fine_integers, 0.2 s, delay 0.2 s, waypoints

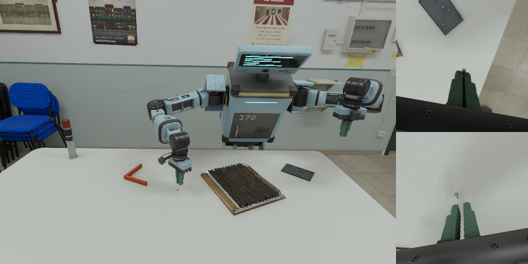R 467 -426 38, -1 0 -100, -75 -66 0, 7. L 438 299 276, 0 0 -100, 0 100 0, 2. Base. Camera 1355 -376 654, -92 3 -38, 2 100 2
46685,-42593,3850,28599,-12966,-77,749,43833,29933,27559,2,-31399,21,162,0,0,0

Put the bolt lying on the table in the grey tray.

46729,-42586,3754,28606,-12954,-78,875,43853,29957,27532,87,-31474,48,0,-28,-16,0
